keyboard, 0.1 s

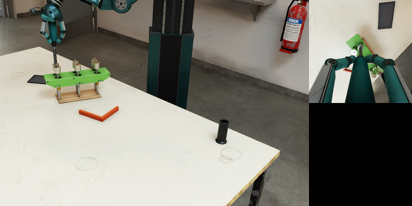R -435 514 1570, 0 100 0, 65 0 76, 26, tips 0 -22 152, 19 11 152, -17 10 152. Base. Camera 1572, 2 46 89, 100 -5 0

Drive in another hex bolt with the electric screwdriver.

> f1 s1 x15 thumb 0 0 1
